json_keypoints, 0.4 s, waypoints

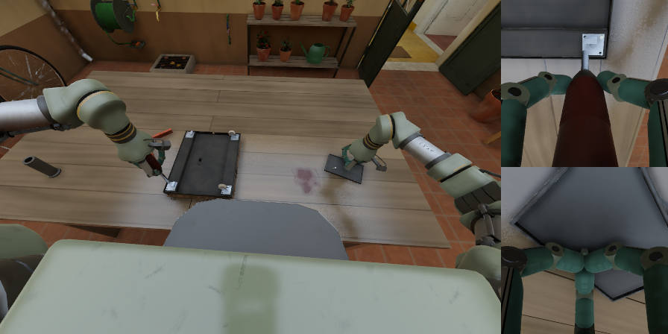R 519 -385 765, 9 5 -99, 3 100 5, 1, tips 0 -9 130, 7 4 130, -7 4 130. L 358 331 911, 0 -1 -100, -86 -51 1, 24, tips 0 22 145, 15 -12 144, -18 -7 144. Base. Camera 93 4 1367, 53 4 -85, 7 -100 0
{"right": {"points": [507.6, -390.5, 884.4, 518.4, -395.0, 764.5, 518.9, -374.2, 765.6], "thumb": [0.0, -8.9, 130.5], "index": [7.3, 4.1, 130.4], "middle": [-6.8, 4.0, 130.0]}, "left": {"points": [358.0, 332.8, 1031.4, 339.0, 319.8, 911.6, 377.4, 342.3, 911.3], "thumb": [0.0, 21.7, 145.0], "index": [14.6, -12.4, 144.2], "middle": [-18.4, -7.5, 144.4]}, "base": [0.0, 0.0, 0.000]}

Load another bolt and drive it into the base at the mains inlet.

{"right": {"points": [508.3, -390.5, 904.8, 519.0, -394.5, 785.0, 519.5, -374.5, 786.0], "thumb": [0.0, -6.8, 130.7], "index": [4.4, 3.0, 129.6], "middle": [-4.9, 3.1, 129.9]}, "left": {"points": [357.4, 333.7, 1024.5, 344.1, 324.0, 904.7, 369.9, 339.1, 904.3], "thumb": [1.0, 1.8, 135.0], "index": [-9.4, 6.4, 125.3], "middle": [9.4, 5.4, 125.5]}, "base": [-0.1, 0.0, 0.000]}
